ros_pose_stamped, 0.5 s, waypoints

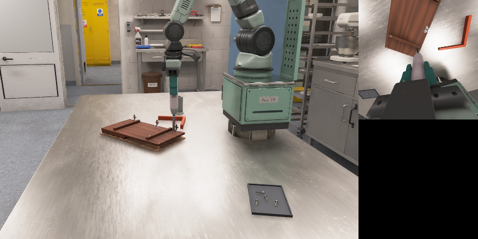R 335 11 193, -1 0 -100, -24 -97 0, 32. Camera 513 1210 443, -16 -94 -29, -99 16 0
pose: {position: {x: 0.3352, y: 0.0109, z: 0.1935}, orientation: {x: 0.992, y: -0.122, z: -0.006, w: 0.001}}
gripper: {position: 0.0316}

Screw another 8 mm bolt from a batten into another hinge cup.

pose: {position: {x: 0.3851, y: 0.0588, z: 0.1869}, orientation: {x: 0.970, y: -0.121, z: -0.135, w: 0.160}}
gripper: {position: 0.0005}
